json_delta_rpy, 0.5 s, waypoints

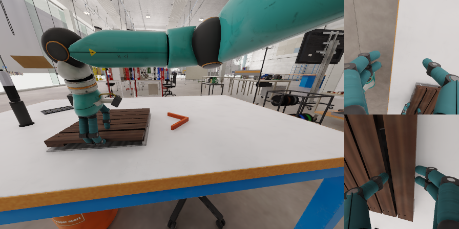R 577 -18 50, 26 -9 -96, -86 42 -27, 50, tips 0 -34 145, 12 33 146, -12 33 146. L 601 376 168, 0 0 -100, 96 -29 0, 79, tips 0 49 145, 12 -48 147, -12 -48 146. Base. Head -30 20. Camera 181 -47 230, 81 -47 -34, -50 -87 0

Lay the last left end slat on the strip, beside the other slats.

{"right": {"position": {"x": 8.0, "y": -6.0, "z": -0.1}, "rotation": {"roll": -0.1, "pitch": 0.1, "yaw": 2.5}, "thumb": {"thumb_x": 0.0, "thumb_y": -0.3, "thumb_z": 0.0}, "index": {"index_x": 0.0, "index_y": -0.2, "index_z": 0.0}, "middle": {"middle_x": 0.0, "middle_y": -0.6, "middle_z": 0.0}}, "left": {"thumb": {"thumb_x": 0.0, "thumb_y": -0.4, "thumb_z": 0.0}, "index": {"index_x": 0.0, "index_y": -0.4, "index_z": 0.0}, "middle": {"middle_x": 0.0, "middle_y": -0.4, "middle_z": 0.0}}, "base": {"forward": -0.1, "left": -0.2, "turn_left": 0.0}}
